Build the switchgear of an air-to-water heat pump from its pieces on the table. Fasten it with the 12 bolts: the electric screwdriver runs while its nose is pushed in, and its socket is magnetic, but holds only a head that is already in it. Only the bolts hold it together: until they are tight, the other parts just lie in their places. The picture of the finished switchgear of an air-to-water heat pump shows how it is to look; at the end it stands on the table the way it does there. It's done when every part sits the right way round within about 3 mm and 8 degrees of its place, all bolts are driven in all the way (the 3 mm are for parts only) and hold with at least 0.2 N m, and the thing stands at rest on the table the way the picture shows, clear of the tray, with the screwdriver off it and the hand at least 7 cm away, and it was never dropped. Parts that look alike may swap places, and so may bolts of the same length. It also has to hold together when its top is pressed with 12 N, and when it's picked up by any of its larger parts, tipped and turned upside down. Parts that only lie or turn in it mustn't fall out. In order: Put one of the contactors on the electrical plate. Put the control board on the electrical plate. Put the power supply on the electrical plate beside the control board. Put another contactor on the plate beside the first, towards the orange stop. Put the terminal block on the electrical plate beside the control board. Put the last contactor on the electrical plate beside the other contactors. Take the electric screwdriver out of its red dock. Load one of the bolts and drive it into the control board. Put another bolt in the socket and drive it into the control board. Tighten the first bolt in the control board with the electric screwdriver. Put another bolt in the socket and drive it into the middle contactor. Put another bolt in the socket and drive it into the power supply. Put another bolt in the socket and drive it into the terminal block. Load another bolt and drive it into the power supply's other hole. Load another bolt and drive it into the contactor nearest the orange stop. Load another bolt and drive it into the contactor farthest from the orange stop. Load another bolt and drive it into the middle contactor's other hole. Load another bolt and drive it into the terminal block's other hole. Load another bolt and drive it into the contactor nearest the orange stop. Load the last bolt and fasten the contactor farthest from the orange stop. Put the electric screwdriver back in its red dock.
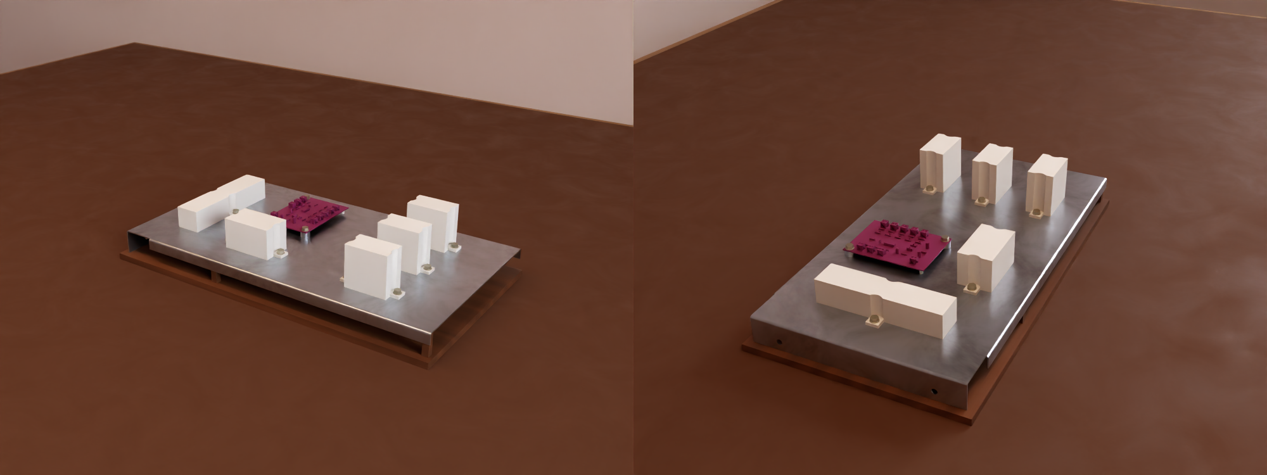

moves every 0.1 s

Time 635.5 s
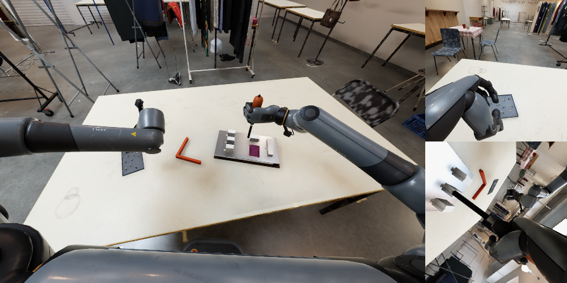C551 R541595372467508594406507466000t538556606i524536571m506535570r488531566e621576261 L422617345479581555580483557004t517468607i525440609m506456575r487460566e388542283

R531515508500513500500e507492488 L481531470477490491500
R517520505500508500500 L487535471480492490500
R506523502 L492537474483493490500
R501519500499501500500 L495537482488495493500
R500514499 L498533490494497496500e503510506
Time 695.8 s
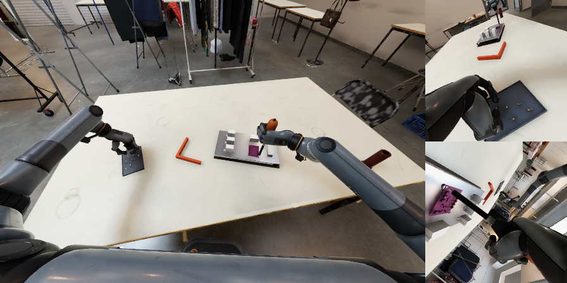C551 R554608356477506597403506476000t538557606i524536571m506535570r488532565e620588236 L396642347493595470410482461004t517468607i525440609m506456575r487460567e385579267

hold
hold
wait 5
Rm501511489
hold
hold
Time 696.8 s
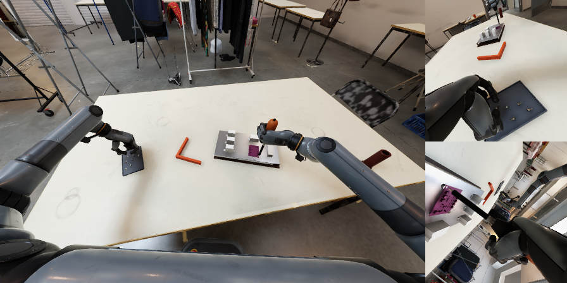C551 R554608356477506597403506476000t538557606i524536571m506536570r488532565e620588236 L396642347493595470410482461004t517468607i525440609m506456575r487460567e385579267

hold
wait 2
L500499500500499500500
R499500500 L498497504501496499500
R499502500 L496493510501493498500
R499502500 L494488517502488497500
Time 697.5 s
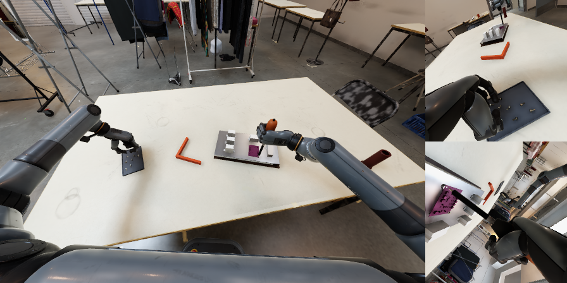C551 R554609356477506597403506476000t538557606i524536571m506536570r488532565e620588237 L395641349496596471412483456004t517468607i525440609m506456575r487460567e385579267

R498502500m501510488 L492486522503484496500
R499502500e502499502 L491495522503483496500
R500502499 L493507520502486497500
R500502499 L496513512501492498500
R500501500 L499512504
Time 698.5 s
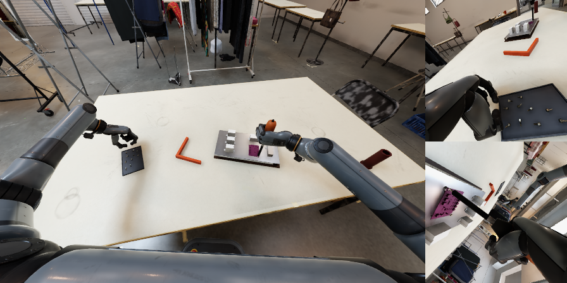C551 R554610357477507597403506476000t538557606i524536571m506535570r488532565e620588237 L392642358509596476425491434004t517468607i525440609m506456575r487460567e388581271

hold
R501501500
hold
R501501501
hold
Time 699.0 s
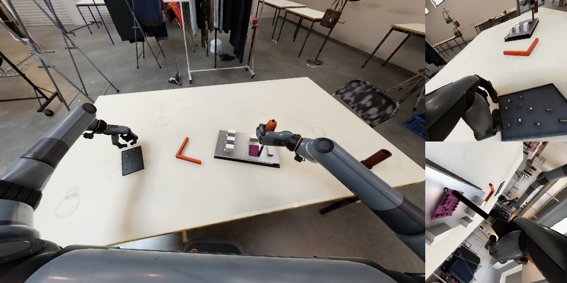C551 R554610356477507597403506476000t538557606i524536571m506535570r488532565e620588237 L392642358509596476425491434004t517468607i525440609m506456575r487460567e388581271

hold
R500501501
hold
hold
hold
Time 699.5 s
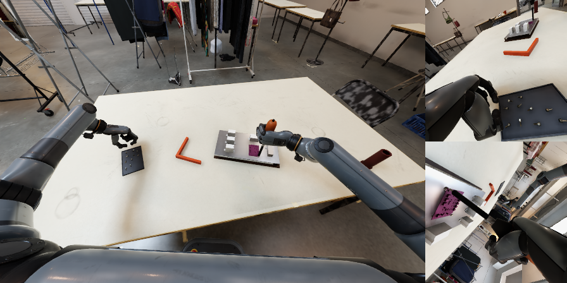C551 R554610357477507597403506476000t538557606i524536571m506535570r488532565e620588237 L392642358509596476425491434004t517468607i525440609m506456575r487460567e388581271

hold
hold
hold
hold
hold
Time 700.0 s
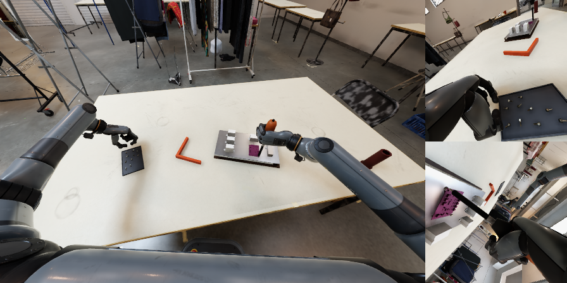C551 R554610357477507597403506476000t538557606i524536571m506535570r488532565e620588237 L392642358509597476425491434004t517468607i525440609m506456575r487460567e388581271

hold
hold
hold
hold
hold
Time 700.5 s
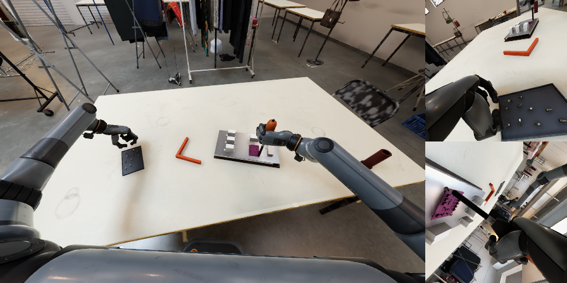C551 R554610357477507597403506476000t538557606i524536571m506535570r488532565e620588237 L392642358509596476425491434004t517468607i525440609m506456575r487460567e388581271

hold
hold
hold
hold
hold
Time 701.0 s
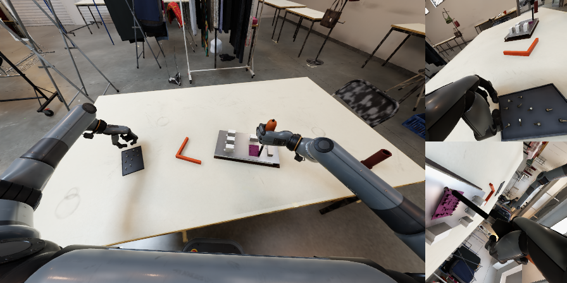C551 R554610357477507597403506476000t538557606i524536571m506535570r488532565e620588237 L392642358509596476425491434004t517468607i525440609m506456575r487460567e388581271

hold
hold
hold
hold
hold
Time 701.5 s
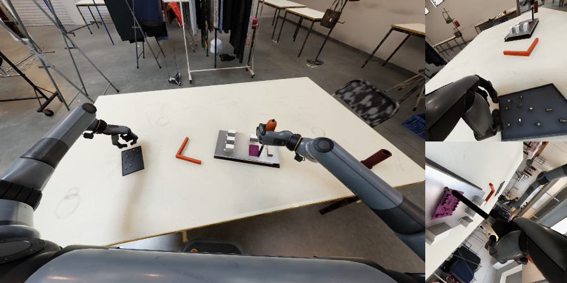C551 R554610357477507597403506476000t538557606i524536571m506535570r488532565e620588237 L392642358509596476425491434004t517468607i525440609m506456575r487460567e388581271

hold
hold
hold
hold
hold
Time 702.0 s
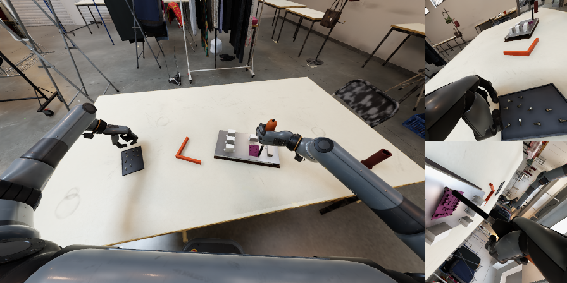C551 R554610357477507597403506476000t538557606i524536571m506535570r488532565e620588237 L392642358509596476425491434004t517468607i525440609m506456575r487460567e388581271

hold
hold
hold
hold
Rm501510488
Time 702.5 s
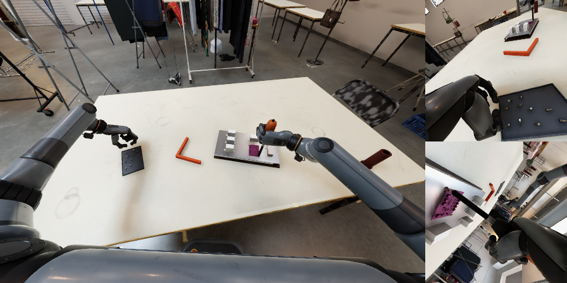C551 R554610357477507597403506476000t538557606i524536571m506535570r488532565e620588237 L392642358509596476425491434004t517468607i525440609m506456575r487460567e388581271

Rm501510488 L501501500500501500500
R499500499m501510488 L502503500502503499500
R498499499m501510488r499511488 L504506499505505497500
Rm501510488 L505509497507507495500
R499500500m501510488 L505511496508508495500
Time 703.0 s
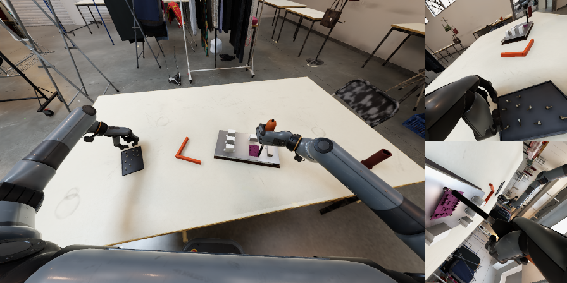C551 R553610356477507597403506476000t538557606i524536571m506535570r488532565e620588237 L393645358512597481420498440004t517468607i525440609m506456575r487460567e388583270

Rm501510488 L504510497506507496500
Rm501510488 L502508498503504498500
R500500499m501510488 L502506500
Rm501510488 L501506500
R501500499m501510488 L500505500
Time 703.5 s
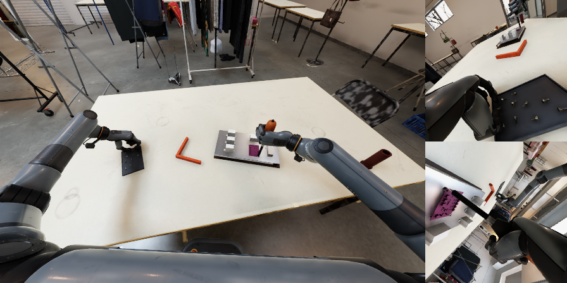C551 R553610356477507597403506476000t538557606i524536571m506535570r488532565e620588237 L395649358514598486416504445004t517468607i525440609m506456575r487460567e390585270

R501500500m501510488 L500504500
R501500501m501510488r499511487
Rm501510488r499511487 L500502500
Rm501510488r499511487
R500499501m501510488r499511487
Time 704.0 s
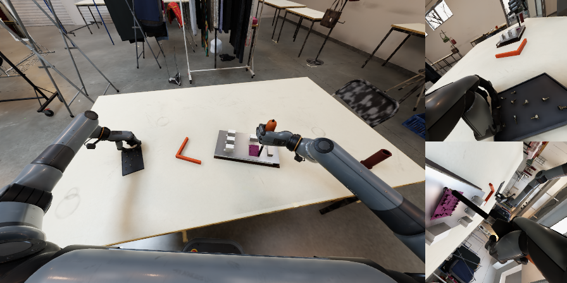C551 R554610356477507597403506476000t538557606i524536571m506535570r488532565e620588237 L395650358514598486416504445004t517468607i525440609m506456575r487460567e390586271

Rm501510488r499511487 Lt500496500i500503500
R499499501m501510488r499511487 Lt500495500i500504500
Rm501510488r499511487e501498501 Li500505500
Rm501510488r499511487 Lt500497501i500505500
Rm501510488r499511487 Lt500498501i500505500
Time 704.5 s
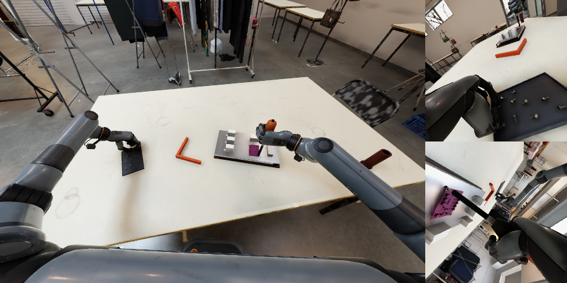C551 R554610357477506597403506476000t538557606i524536571m506535570r488532565e620588237 L395651358514598486416504445000t518463607i525445609m506456575r487460567e390586271

Rm501510488 Lt500498501i500504500
Rm501510488 Lt500497500i500503500
R501500500m501510488 Lt500497500
Rm501510488 Lt500501500i500501500
R501501499m501510488 Lt500499499i500503498m500500499r500500499
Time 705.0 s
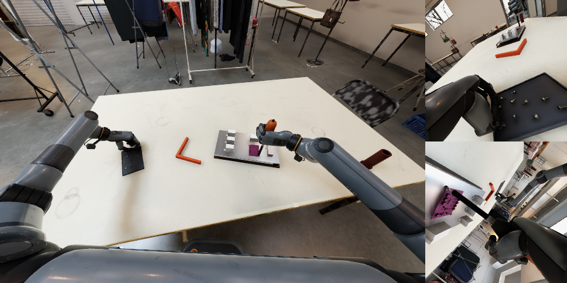C551 R554610357477506597403506476000t538557606i524536571m506535570r488532565e620589237 L395650358514598486416504445000t517461607i524449609m506456575r487460567e390586271

L500500500t501498498i500504497m500500497r500500497
L500498500
L500495500m500500497r500500497
L500491499m500500497r500500497
R500501499 L500488499m500500497r500500497e494493496
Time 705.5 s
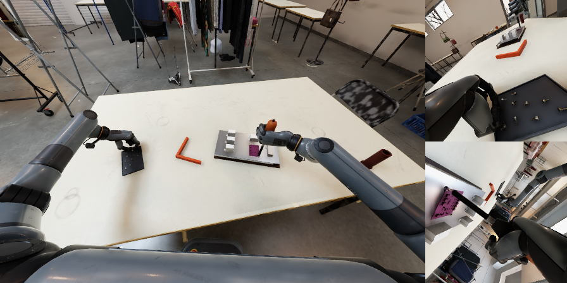C551 R554610357477507597403506476000t538557606i524536571m506535570r488532565e620588237 L395649358514598486416504445000t517461607i524449609m506456570r487460562e390585270

L500486499m500500497r500500497
Rr499511488 L500485500m500500497
R500501500 L500487500m500500497r500499498
L501490499
L500495499r500499499
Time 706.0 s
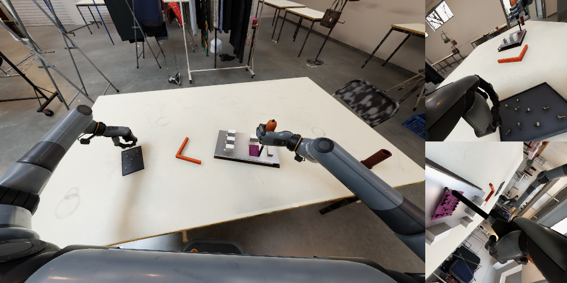C551 R554610356477507597403506476000t538557606i524536571m506535570r488532565e620588237 L395642357514598486417504445000t517461607i524449609m506456566r487459559e387582268

Lr500499499
hold
hold
hold
hold
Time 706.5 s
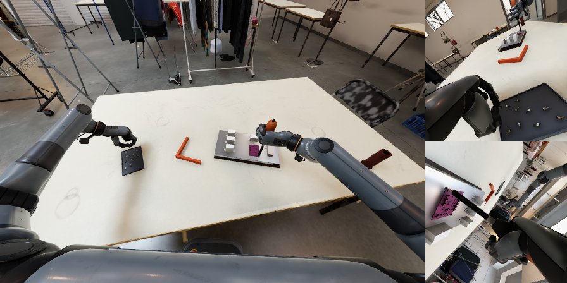C551 R554610356477507597403506476000t538557606i524536571m506535570r488532565e620588237 L395641357514598486417504445000t517461607i524449609m506456566r487458558e387582268

hold
hold
hold
hold
hold
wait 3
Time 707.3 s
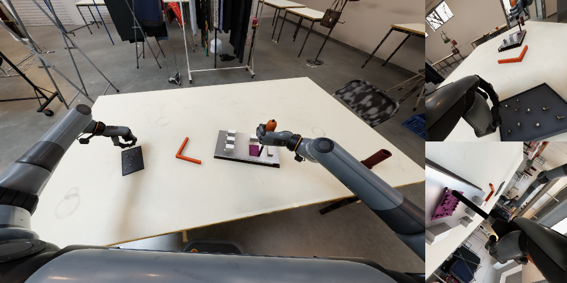C551 R554610356477507597403506476000t538557606i524536571m506535570r488532565e620588237 L395641357514598486416504445000t517461607i524449609m506456566r487458558e387582268

hold
hold
Rr499511487
Rr499511487
Rr499511487
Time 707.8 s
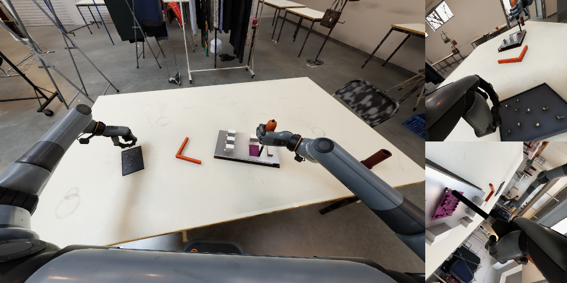C551 R554610356477507597403506476000t538557606i524536571m506535570r488532565e620588237 L395641357514598486416504445000t517461607i524449609m506456566r487458558e387582268

Rr499511487
Rr499511487
Rr499511487
Rr499511487
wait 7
R500499500
R500498500
R500497500
R499497500m501511489 Lt501497499
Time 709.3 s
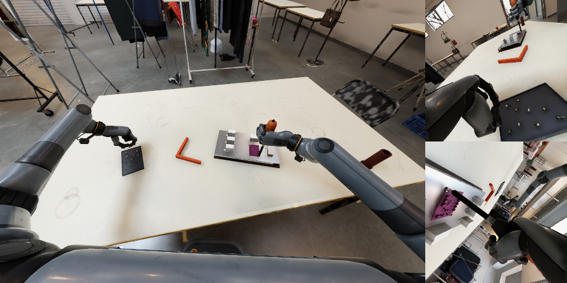C551 R554610356477507597403506476000t538557606i524536571m506535570r488532565e620588236 L395641357514598486416504445000t517461607i524449609m506456566r487458558e387582268

R499496500
R499495500
R500495499
R501496499m501510488
R501498499m501510488
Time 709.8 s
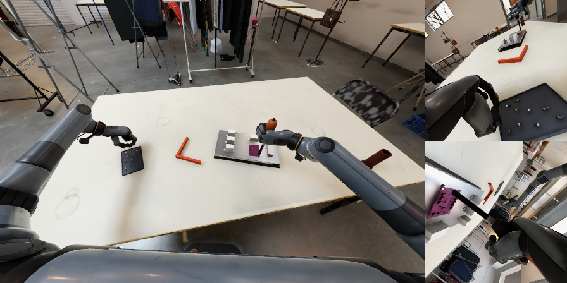C551 R554608356477506597403506476000t538557606i524536571m506536570r488532565e621587236 L395641357514598486416504445000t517461607i524449609m506456566r487458558e387582268

Rm501510488
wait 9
Rr499511488
hold
hold
hold
Rm501510488r499511487
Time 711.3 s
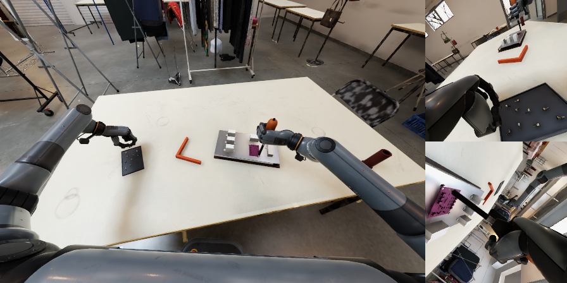C551 R554608356477506597403506476000t538557606i524536571m506535570r488532565e621587236 L395641357514598486416504445000t517461607i524449609m506456566r487458558e387582268

Rm501510488r499511487
Rm501510488r499511487
Rr499511487
Rr499511487
Rr499511487
Rr499511487
Rr499511487
Rr499511487
Rr499511487
Rr499511487
Rr499511487
Rr499511487
Rr499511487
R502498502r499511487
R505497505e500498503
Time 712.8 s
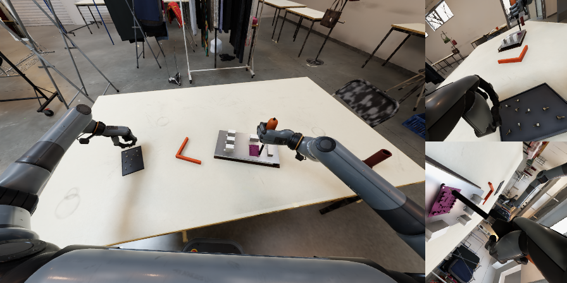C551 R554607357477506597403506476000t538557606i524536571m506535570r488532565e621588237 L395641357514598486416504445000t517461607i524449609m506456566r487458558e387582268

R508498507
R510501508
R507502506
R503502503
R501503500
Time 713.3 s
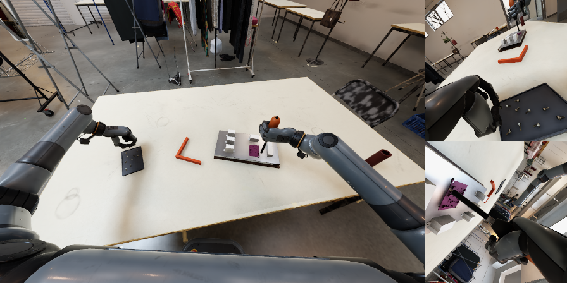C551 R557609360477506597403506476000t538557606i524536571m506535570r488532565e619590238 L395642357514598486416504445000t517461607i524449609m506456566r487458558e387582268

R500504499e500500500
R500503499
R499502499
R499502499
R498500500
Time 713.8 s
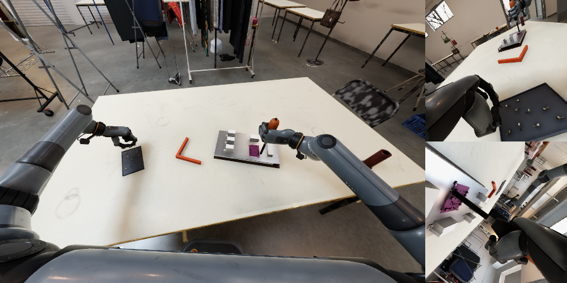C551 R557611360477506597403506476000t538557606i524536571m506535570r488532565e618591238 L395642357514598486416504445000t517461607i524449609m506456566r487458558e387582268

R498499501
R498499501
R498499500
R499497499
R500494499
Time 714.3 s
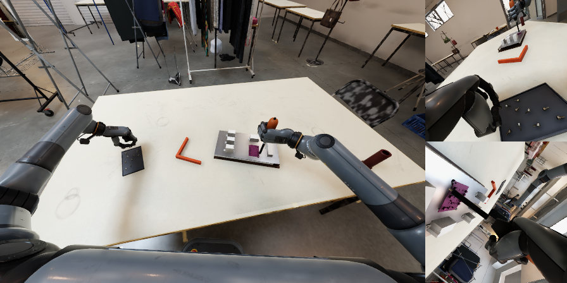C551 R556610360477506597403506476000t538557606i524536571m506535570r488532565e618591238 L395642357514598486416504445000t517461607i524449609m506456566r487458558e387582268

R500494499e504494501
R499494498
R498495495
R496496492
R495498491e504493495
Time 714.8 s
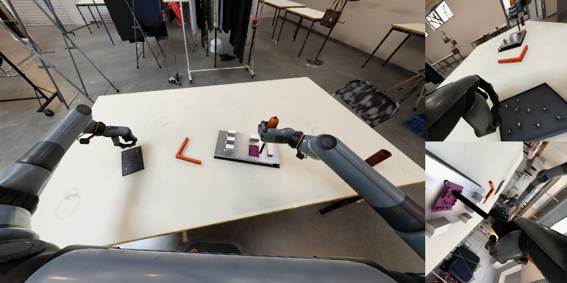C551 R555607358477506597403506476000t538557606i524536571m506535570r488532565e620588237 L395642357514598486416504445000t517461607i524449609m506456566r487458558e387582268

R496499493
hold
hold
hold
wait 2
Li500504498
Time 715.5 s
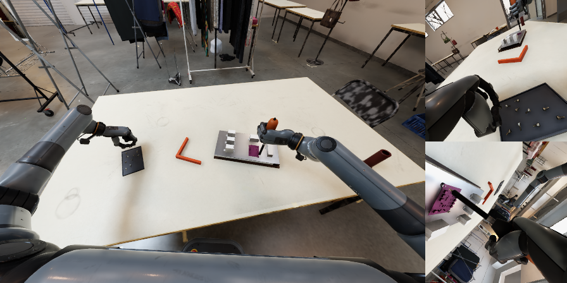C551 R554608357477506597403506476000t538557606i524536571m506535570r488532565e621587237 L395642357514598486416504445000t517461607i524449609m506456566r487458558e387582268

hold
hold
Lt501497499
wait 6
Rr499511488
hold
hold
Rr499511487
Rr499511487
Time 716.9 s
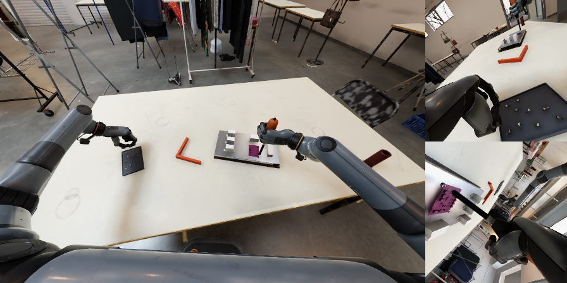C551 R554608357477506597403506476000t538557606i524536571m506535570r488532565e621587236 L395642357514598486416504445000t517461607i524449609m506456566r487458558e387582268

Rr499511487
Rr499511487
Rr499511487
Rr499511487
Rr499511487
Rr499511487
Rr499511487
Rr499511487
Rr499511487
Rr499511487
R500501500r499511487
R500503500r499511487
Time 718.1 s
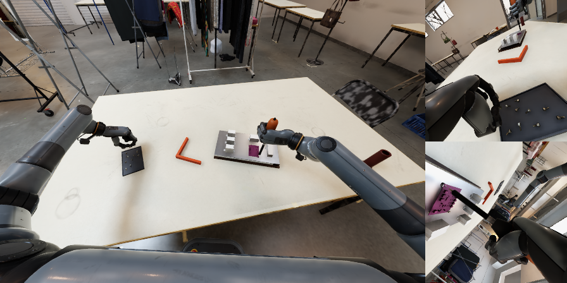C551 R554608357477506597403506476000t538557606i524536571m506535570r488532565e620588237 L395642357514598486416504445000t517461607i524449609m506456566r487458558e387582268

R499504501r499511487
R499504501r499511487
R500503500
R500502499
R501501499
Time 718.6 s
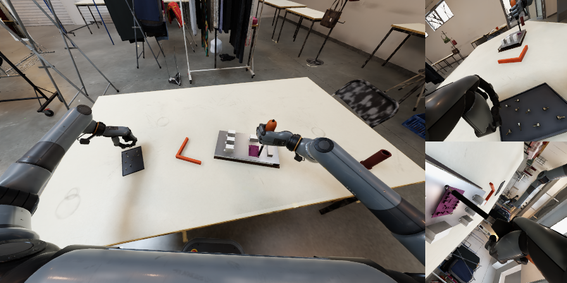C551 R554610357477506597403506476000t538557606i524536571m506535570r488532565e619589237 L395642357514598486416504445000t517461607i524449609m506456566r487458558e387582268

hold
hold
R499500500
R499500499i501510485
Ri501510485e502497500
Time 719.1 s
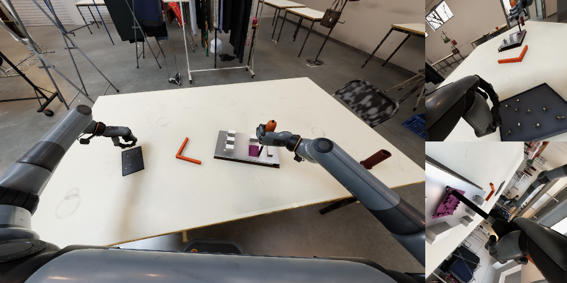C551 R554611357477506597403506476000t538557606i524536571m506535570r488532565e619590236 L395642357514598486416504445000t517461607i524449609m506456566r487458558e387582268

R501499499i501510485
R501499499i501510485
Ri501510485
R500499501i501510485r499511488
Ri501510485r499511488
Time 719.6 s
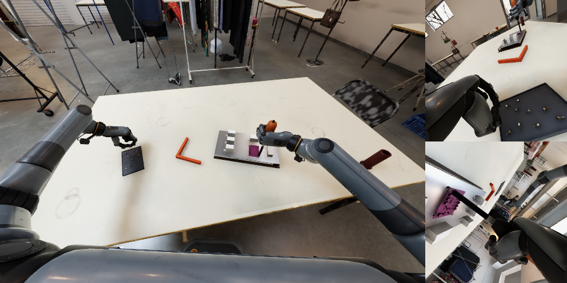C551 R554611357477506597403506476000t538557606i524536571m506535570r488532565e619590236 L395642357514598486416504445000t517461607i524449609m506456566r487458558e387582268

Ri501510485
R501500499i501510485r499511487
Ri501510485r499511487
Ri501510485r499511487
R500499500i501510485r499511487
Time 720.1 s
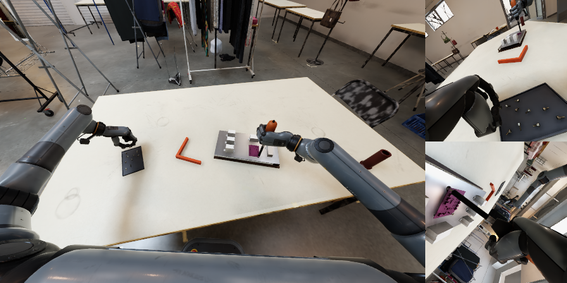C551 R554611357477506597403506476000t538557606i524536571m506535570r488532565e619590236 L395642357514598486416504445000t517461607i524449609m506456566r487458558e387582268

Ri501510485r499511487
Ri501510485r499511487
Ri501510485r499511487
Ri501510485r499511487
Ri501510485r499511487
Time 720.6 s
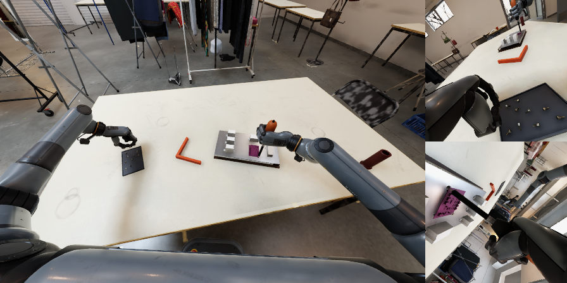C551 R554611357477506597403506476000t538557606i524536571m506535570r488532565e619590236 L395642357514598486416504445000t517461607i524449609m506456566r487458558e387582268

Ri501510485r499511487
Ri501510485r499511487
Ri501510485r499511487
Ri501510485r499511487
Ri501510485r499511487
Ri501510485
Ri501510485
R500500500i501510485
R500501500i501510485r499511488
R499502500i501510485 Li500504497
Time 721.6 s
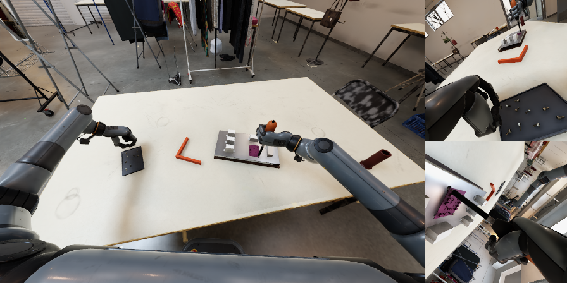C551 R554611357477506597403506476000t538557606i524536571m506535570r488532565e619590237 L395642357514598486416504445000t517461607i524449609m506456566r487458558e387582268

Ri501510485r499511487
Ri501510485r499511487
Ri501510485r499511487
Ri501510485r499511487
Ri501510485r499511487
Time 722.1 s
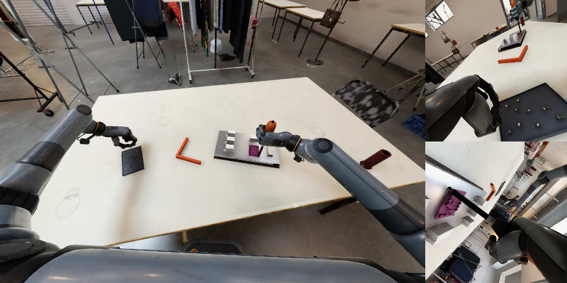C551 R554611357477507597403506476000t538557606i524536571m506535570r488532565e619590237 L395642357514598486416504445000t517461607i524449609m506456566r487458558e387582268

Ri501510485r499511487
Ri501510485r499511487
R500501500i501510485r499511487
R500502499i501510485r499511487
Ri501510485r499511487
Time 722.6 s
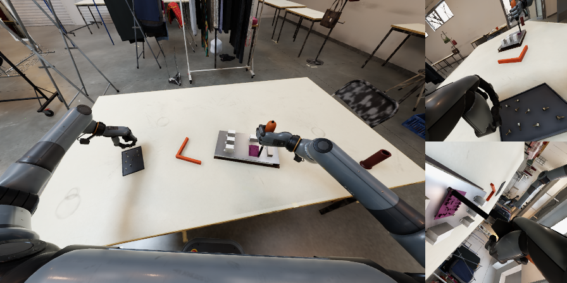C551 R554611357477507597403506476000t538557606i524536571m506535570r488532565e619590237 L395642357514598486416504445000t517461607i524449609m506456566r487458558e387582268

Ri501510485m501511488r499511487
R500502500i501510485m501511488r499511487
Ri501510485r499511487
Ri501510485r499511487
Ri501510485r499511487
Ri501510485r499511487
Ri501510485r499511487
Ri501510485r499511487
Ri501510485m501510488r499511487
Ri501510485m501510488r499511487
Ri501510485r499511487
Ri501510485m501511488r499511487
Ri501510485m501511488r499511488
Ri501510485m501511488
Ri501510485r499511487
Ri501510485r499511487
Ri501510485r499511487
Ri501510485r499511487
Ri501510485r499511487
Ri501510485r499511487
Ri501510485r499511487
R500501500i501510485r499511487
Ri501510485r499511488
R501501500i501510485
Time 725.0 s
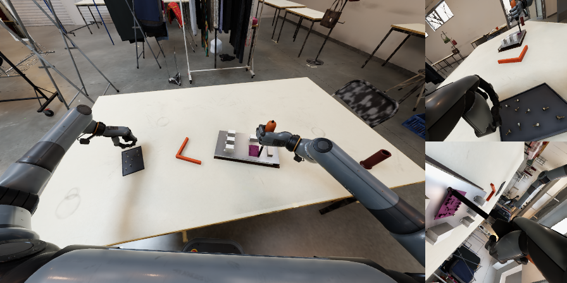C551 R554611357477507597403506476000t538557606i524536571m506535570r488532565e619590237 L395642357514598486416504445000t517461607i524449609m506456566r487458558e387582268

Ri501510485r499511487
R501501500i501510485r499511487
Ri501510485r499511487
Ri501510485r499511487
Ri501510485r499511487
Ri501510485m501511488r499511488
Ri501510485m501511488r499511488
Ri501510485m501511488r499511487
Ri501510485r499511487
Ri501510485r499511487
Ri501510485m501511488r499511488
Ri501510485m501511488r499511488
Ri501510485m501511488r499511487
Ri501510485m501511488r499511487
Ri501510485m501511488r499511487
Ri501510485m501511488r499511487
Ri501510485m501511488r499511488
Ri501510485m501511488r499511488
Ri501510485m501511488r499511487
R500501500i501510485m501511488r499511487
